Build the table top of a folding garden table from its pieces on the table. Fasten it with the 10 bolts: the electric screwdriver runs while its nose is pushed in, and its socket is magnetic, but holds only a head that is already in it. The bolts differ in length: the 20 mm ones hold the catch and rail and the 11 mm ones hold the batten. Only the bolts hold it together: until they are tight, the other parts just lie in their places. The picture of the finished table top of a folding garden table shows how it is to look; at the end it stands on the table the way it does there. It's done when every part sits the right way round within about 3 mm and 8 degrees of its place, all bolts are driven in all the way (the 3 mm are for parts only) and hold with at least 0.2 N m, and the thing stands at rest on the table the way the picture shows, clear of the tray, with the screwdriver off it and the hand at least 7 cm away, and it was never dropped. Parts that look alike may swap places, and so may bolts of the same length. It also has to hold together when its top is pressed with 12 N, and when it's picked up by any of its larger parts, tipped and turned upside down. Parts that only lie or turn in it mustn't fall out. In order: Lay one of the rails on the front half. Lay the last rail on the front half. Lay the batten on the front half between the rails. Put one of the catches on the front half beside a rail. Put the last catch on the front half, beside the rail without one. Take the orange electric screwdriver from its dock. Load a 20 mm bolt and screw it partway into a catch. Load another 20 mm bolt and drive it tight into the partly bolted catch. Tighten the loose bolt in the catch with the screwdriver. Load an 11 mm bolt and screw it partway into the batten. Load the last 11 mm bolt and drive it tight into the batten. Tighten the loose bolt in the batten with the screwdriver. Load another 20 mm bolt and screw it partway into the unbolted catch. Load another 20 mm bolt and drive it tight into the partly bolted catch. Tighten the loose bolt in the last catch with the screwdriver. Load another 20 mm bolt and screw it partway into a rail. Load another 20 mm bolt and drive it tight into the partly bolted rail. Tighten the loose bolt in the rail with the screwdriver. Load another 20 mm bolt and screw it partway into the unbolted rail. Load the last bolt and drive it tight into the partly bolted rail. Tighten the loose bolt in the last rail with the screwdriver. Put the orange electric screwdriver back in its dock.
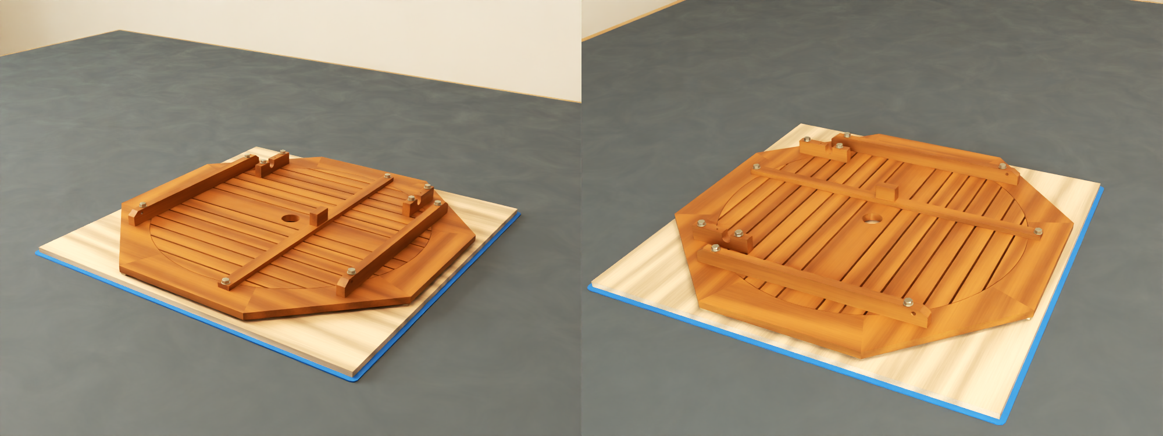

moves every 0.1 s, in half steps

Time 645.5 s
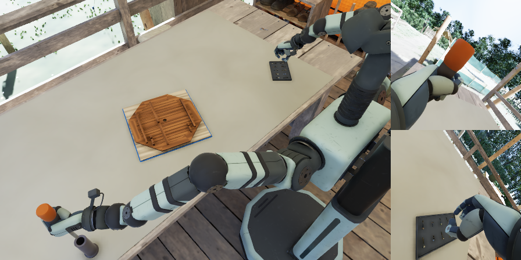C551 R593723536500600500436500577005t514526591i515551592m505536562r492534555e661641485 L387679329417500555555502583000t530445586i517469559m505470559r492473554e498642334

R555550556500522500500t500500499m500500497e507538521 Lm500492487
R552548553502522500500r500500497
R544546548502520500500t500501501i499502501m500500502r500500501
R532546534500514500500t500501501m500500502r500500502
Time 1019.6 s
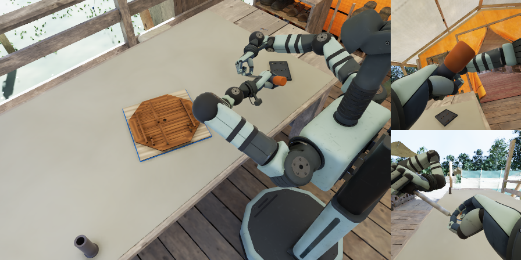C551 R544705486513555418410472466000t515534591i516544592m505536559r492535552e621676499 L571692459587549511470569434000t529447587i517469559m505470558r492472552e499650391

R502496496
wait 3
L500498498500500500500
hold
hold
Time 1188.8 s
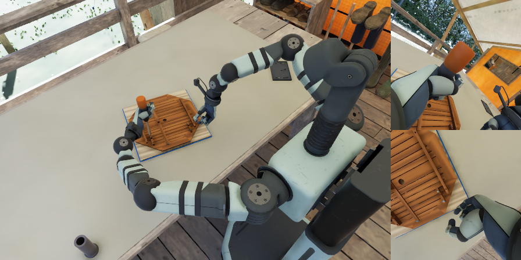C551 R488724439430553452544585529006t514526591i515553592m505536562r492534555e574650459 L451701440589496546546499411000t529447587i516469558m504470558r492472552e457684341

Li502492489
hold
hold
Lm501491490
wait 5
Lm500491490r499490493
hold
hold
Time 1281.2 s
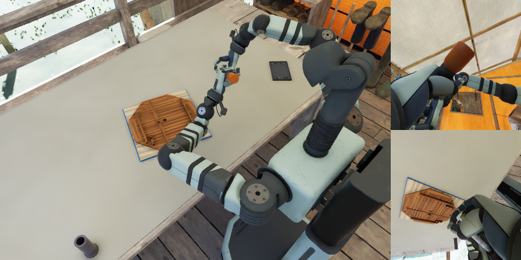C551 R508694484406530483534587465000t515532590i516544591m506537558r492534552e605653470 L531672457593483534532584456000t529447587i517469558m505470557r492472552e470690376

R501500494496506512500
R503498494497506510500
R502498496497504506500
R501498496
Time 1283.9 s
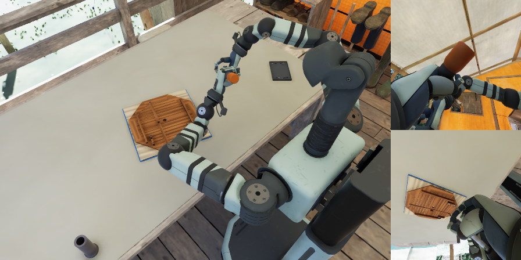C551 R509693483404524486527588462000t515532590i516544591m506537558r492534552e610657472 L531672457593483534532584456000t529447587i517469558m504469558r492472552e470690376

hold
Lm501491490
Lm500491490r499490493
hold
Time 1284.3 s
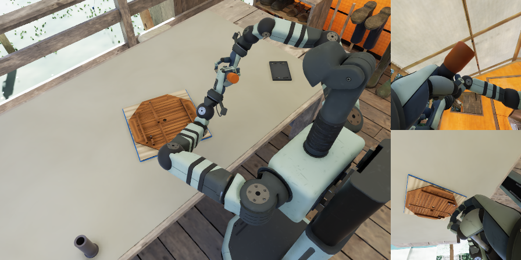C551 R509693483404524486527588462000t515532590i516544591m506537558r492534552e610657472 L531672457593483534532584456000t529447587i517469558m505469558r492472552e470690376

hold
hold
hold
Lm500491490
hold
hold
hold
hold
Lm500491489
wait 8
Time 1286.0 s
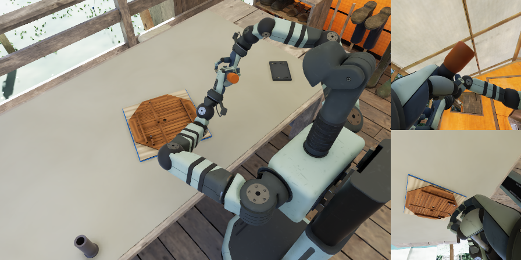C551 R509693483404524486527588462000t515532590i516544591m506537558r492534552e610657472 L531672457593483534532584456000t529447587i517469558m505470558r492472552e470690376

Lr500490492
hold
hold
hold
Li501492489
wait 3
Lr499490493
hold
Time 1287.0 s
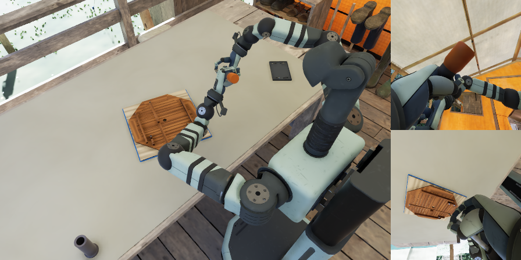C551 R509693483404524486527588462000t515532590i516544591m506537558r492534552e610657472 L531672457593483534532584456000t529447587i516469558m505470558r492472552e470690376

hold
hold
hold
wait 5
R502498496
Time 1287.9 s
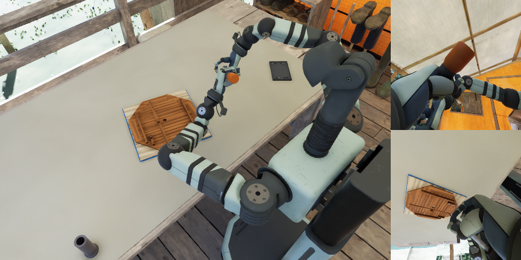C551 R509693483404524486527588462000t515532590i516544591m506537558r492534552e610657472 L531672457593483534532584456000t529447587i516469558m505470558r492472552e470690376

R503496494
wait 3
Lr499491492
hold
hold
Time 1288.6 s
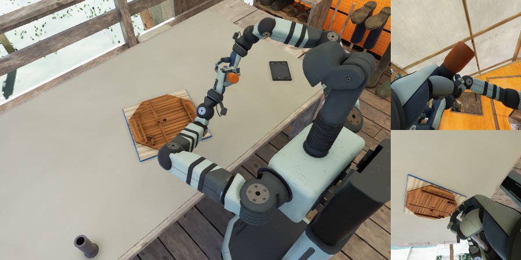C551 R509693483404524486527588462000t515532590i516544591m506537558r492534552e610657472 L531672457593483534532584456000t529447587i516469558m505470558r492472552e470690376

hold
Li502492489r499490493
hold
hold
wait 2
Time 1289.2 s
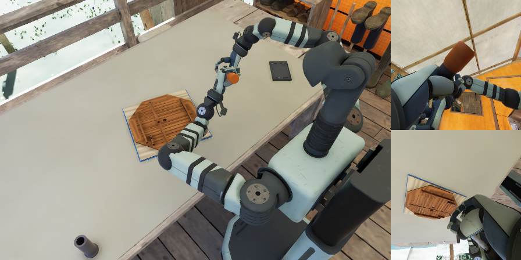C551 R509693483404524486527588462000t515532590i516544592m506537558r492534552e610657472 L531672457593483534532584456000t529447587i517469558m505470558r492472552e470690376

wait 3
Lm501491489
Li501492489
hold
Lm500491489
hold
hold
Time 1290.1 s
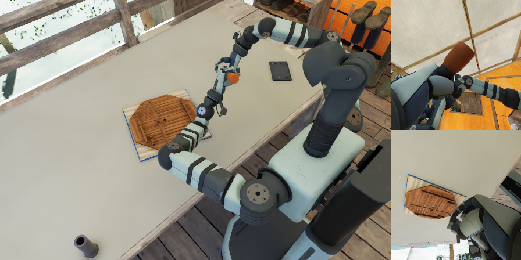C551 R509693483404524486527588462000t515532590i516544591m506537558r492534552e610657472 L531672457593483534532584456000t529447587i517469558m505470557r492472552e470690376

hold
hold
hold
Lm500490491
hold
hold
hold
hold
hold
Lm500490492
hold
hold
hold
Lr500491492
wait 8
Li501493488
hold
Lm499490492
hold
hold
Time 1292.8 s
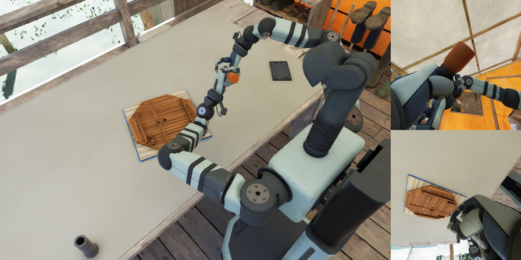C551 R509693483404524486527588462000t515532590i516543591m506537558r492534552e610657472 L531672457593483534532584456000t529447587i517469559m504470557r492472552e470690376

Lm500490492r499491491
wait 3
R501500496
Rt500501500i500499500
Rt500499500i500501500 Lm501490492
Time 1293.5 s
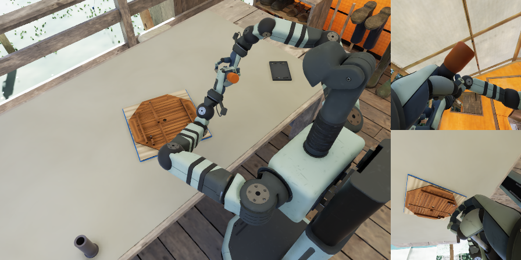C551 R509693483404524486527588462000t515532590i516543592m506537558r492534552e610657472 L531672457593482534532584456000t529447587i517469558m504470557r492472552e470690376

hold
hold
Rt500497500i499505500m500500501r500500501
Rt500493500i499508500m500500502r500500502
Rt500495500r500499503
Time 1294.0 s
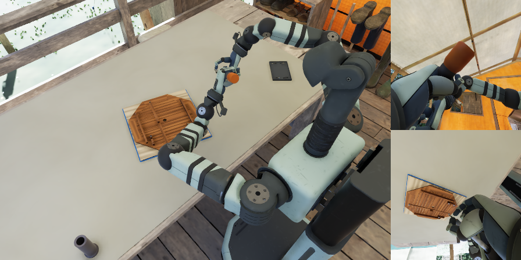C551 R509693483404524486527588462001t515529590i515548591m506537559r492534553e610657472 L531672457593483534532584456000t529447587i517469558m505470557r492472552e470690376

Rm500500502 Lr499491492
hold
Rm500500502r500500501
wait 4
Lm499490493
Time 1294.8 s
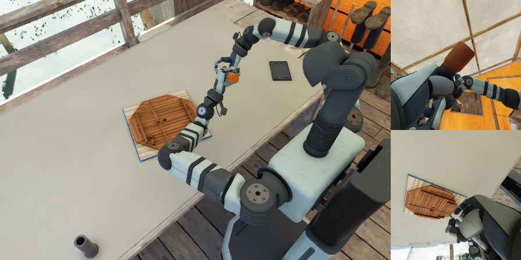C551 R509693483404524486527588462006t515526590i515552592m506537562r492534555e610657472 L531672457593483534532584456000t529447587i517469558m505470557r492472552e470690376

hold
hold
hold
Lm500491491r500490493
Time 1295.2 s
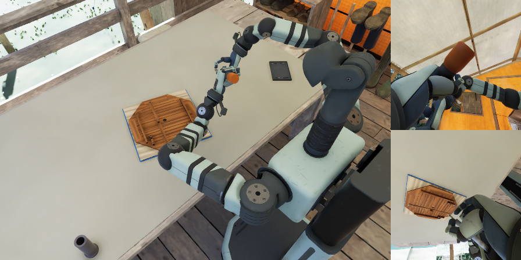C551 R509693483404524486527588462006t515526590i515552592m506537562r492534555e610657472 L531672457593483534532584456000t529447587i517469558m504469558r492472552e470690376

hold
Lm501491491
hold
Lm500491490
Lm500491490
Li502493488
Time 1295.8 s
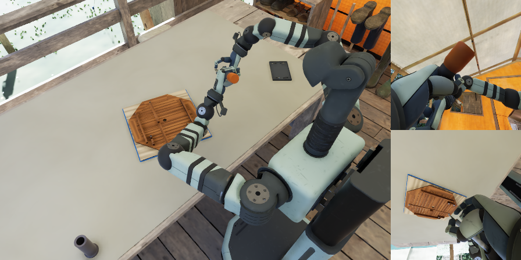C551 R509693483404524486527588462006t515526590i515552592m506537562r492534555e610657472 L531672457593483534532584456000t529447587i517469558m505469558r492472552e470690376

hold
hold
Lm500491490r499491492
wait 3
Li501493488m500491490
hold
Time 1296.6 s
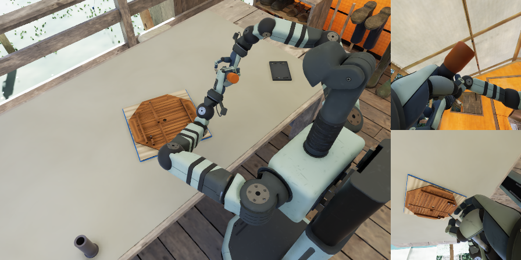C551 R509693483404524486527588462006t515526590i515552592m506537562r492534555e610657472 L531672457593483534532584456000t529447587i517469558m505470558r492472552e470690376

hold
Lm500491489
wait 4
Lr499490493
hold
hold
hold
Li501492489
hold
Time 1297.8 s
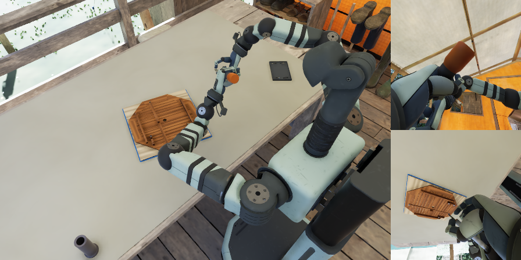C551 R509693483404524486527588462006t515526590i515552592m506537562r492534555e610657472 L531672457593483534532584456000t529447587i517469558m505470557r492472552e470690376

hold
hold
hold
hold
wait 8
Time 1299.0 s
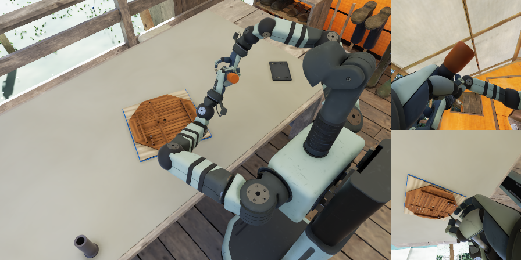C551 R509693483404524486527588462006t515526590i515552592m506537562r492534555e610657472 L531672457593483534532584456000t529447587i517469558m505470557r492472552e470690376

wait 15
Lr500490493
hold
hold
hold
hold
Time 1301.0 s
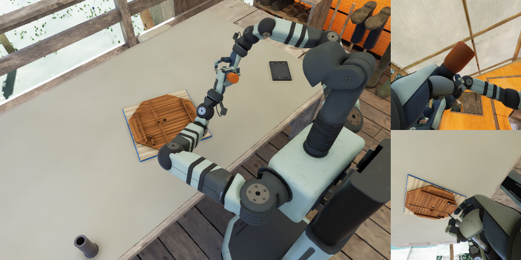C551 R509693483404524486527588462006t515526590i515552592m506537562r492534555e610657472 L531672457593483534532584456000t529447587i517469558m505470557r493472552e470690376

R506496497 L501494492r499490493
R514494498 L502490484m501491490
R521496497504496502500 L491492479494500499500
R519500494512492504500 L473498476488502498500
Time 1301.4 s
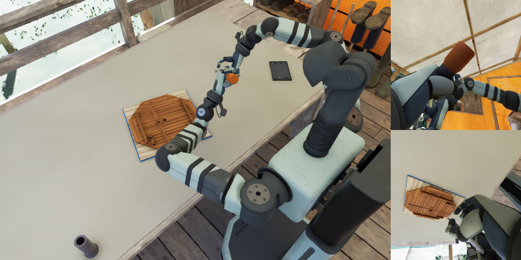C551 R512693483404523485527589464006t515526590i515552592m506537562r492534555e613657472 L529671454592483534532582454000t529447587i517469558m505470558r492472552e468688373

R502508488520488503500 L451506476480502497500
R476518481526484503500 L433512473474504495500m500491490
R463524475528482504500 L417518471471504494500
R461526475530480504500 L413520471469504494500
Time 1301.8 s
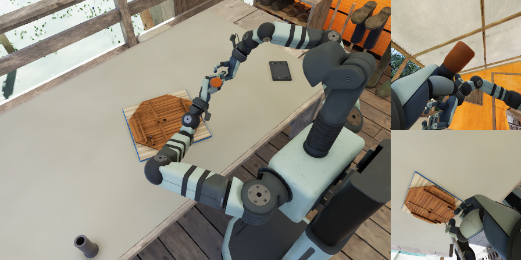C551 R507697479405524478527595485006t515526590i515552592m506537562r492534555e610656472 L514675449593486535534570438000t529447587i517469558m505470558r492472552e462685361

R463526475529480506500 L413520471467504494500
R465526475529480506500 L413520469467504494500
R465526477531480506500 L413520469467504494500e485492431
R463528477531482506500 L413520471467504494500
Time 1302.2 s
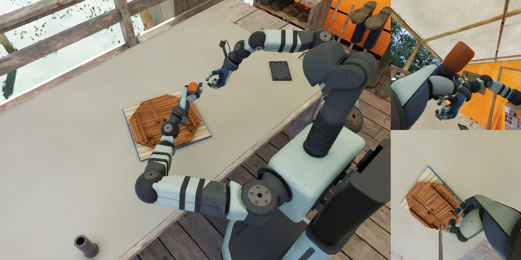C551 R500702475408526470524597508006t515526590i515552592m506537562r492534555e604655471 L498679444593488535536553423000t529447587i517469558m505470558r492472552e457682346

R463528477529482506500 L413522473467504494500
R465528477530480504500 L415522473467504494500
R465524477530480504500 L415522473466502496500m499491489
R463522477529482506500 L415520473466502496500
